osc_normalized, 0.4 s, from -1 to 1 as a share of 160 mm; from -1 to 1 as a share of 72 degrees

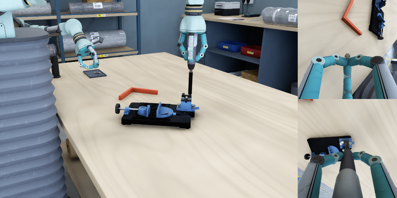R 664 -272 213, -1 0 -100, 34 -94 0, 21, tips 0 -19 145, 16 10 145, -15 8 146. L 437 176 106, 19 -66 -73, 18 -70 69, 1, tips 0 9 132, 8 -4 132, -6 -3 131. Base. Camera 49 -1140 438, 43 84 -34, 89 -46 -1

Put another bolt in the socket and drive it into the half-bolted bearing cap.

[0.000, 0.000, 0.000, 0.000, 0.000, 0.000, 0.91, 0.000, 0.000, 0.000, 0.000, 0.000, 0.000, 0.000, 0.000, 0.000, -0.015, -0.105, 0.001, -0.045, -0.001, 0.024, 1.00, 0.000, 0.000, 0.000, 0.000, 0.000, 0.000, 0.000, 0.000, 0.000, 0.000, 0.000, 0.000]
